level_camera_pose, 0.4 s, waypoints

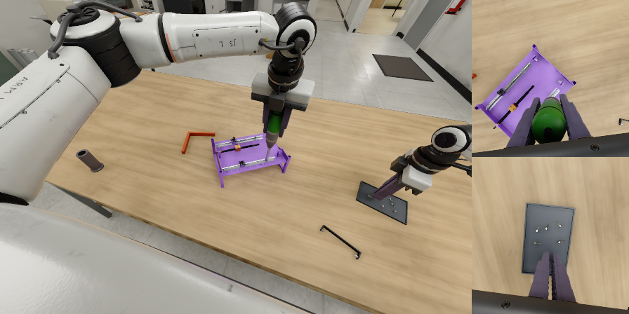R 487 506 262, 0 100 0, -61 0 -79, 6. L 115 325 383, 8 98 19, 92 0 -40, 37. Base. Head 18 50. Camera 543, 0 76 65, 100 0 0
R622626315500600500439500421006 L529581346508598519592500460037 B500500500 E500500

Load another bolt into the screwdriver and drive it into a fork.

R622629316500600500443500417008 L529583346508598519592500460000
